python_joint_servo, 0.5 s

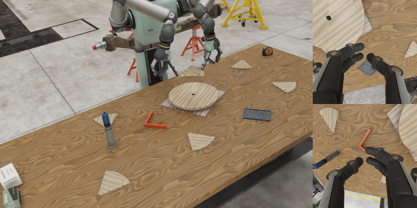R joints 132 8 -134 94 -75 34 70, 549 -176 1035, -1 -33 -94, 2 94 -33, 5, tips 0 -13 145, 23 10 147, 0 10 146, -23 103 129. L joints 126 19 -126 96 -76 28 68, 548 178 1017, -1 19 -98, -1 98 19, 6, tips 0 13 145, 23 -11 147, 0 -11 147, -23 -97 134. Torso joints 701. Base. Camera 1988 -661 1801, -81 25 -53, 36 93 -11
right.servo_j([2.295, 0.134, -2.330, 1.632, -1.308, 0.594, 1.218])
right.gripper.move(0.005)
right.move_thumb(0.000, -0.013, 0.145)
right.move_index(0.023, 0.010, 0.147)
right.move_middle(0.000, 0.010, 0.146)
right.move_ring(-0.023, 0.103, 0.129)
left.servo_j([2.200, 0.333, -2.192, 1.672, -1.331, 0.492, 1.185])
left.gripper.move(0.006)
left.move_thumb(0.000, 0.013, 0.145)
left.move_index(0.023, -0.011, 0.147)
left.move_middle(0.000, -0.011, 0.147)
left.move_ring(-0.023, -0.097, 0.134)
torso.move(0.701)
base.move(0.000, 0.000, 0.000)

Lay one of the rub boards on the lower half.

right.servo_j([2.297, 0.136, -2.321, 1.635, -1.298, 0.596, 1.215])
right.gripper.move(0.006)
right.move_index(0.023, 0.011, 0.147)
right.move_middle(0.000, 0.011, 0.146)
right.move_ring(-0.023, 0.119, 0.108)
left.servo_j([2.203, 0.338, -2.185, 1.678, -1.320, 0.493, 1.179])
left.move_ring(-0.023, -0.116, 0.111)
